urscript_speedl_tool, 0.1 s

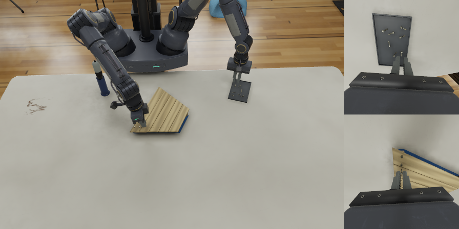R -162 949 729, 15 99 1, -10 0 100, 6. L 297 970 1015, 0 100 1, -94 0 34, 9. Base. Camera 1011, -3 77 63, 100 4 0

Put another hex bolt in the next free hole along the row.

speedl(in_tool([-0.005, -0.001, 0.016, 0.00, 0.00, 0.00]), a=5) # right
rq_move(255) # right
speedl(in_tool([0.000, 0.000, 0.000, 0.00, 0.00, 0.00]), a=5) # left
rq_move(233) # left
set_base([0.000, 0.000, 0.00])
